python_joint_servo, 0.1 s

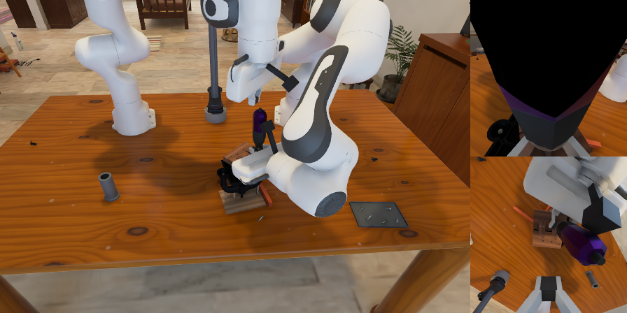R joints 26 14 24 100 -6 67 -1, 482 101 340, 0 0 -100, 79 -61 0, 0. L joints -10 49 29 86 28 113 47, 521 113 208, -91 -38 -18, -40 91 9, 11. Camera 1118 3 669, -78 6 -63, 7 100 1
right.servo_j([0.449, 0.244, 0.418, 1.753, -0.102, 1.165, -0.011])
right.gripper.move(0.000)
left.servo_j([-0.166, 0.853, 0.498, 1.493, 0.489, 1.971, 0.816])
left.gripper.move(0.011)

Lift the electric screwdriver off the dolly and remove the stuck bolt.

left.servo_j([-0.167, 0.852, 0.500, 1.496, 0.491, 1.964, 0.809])
left.gripper.move(0.008)
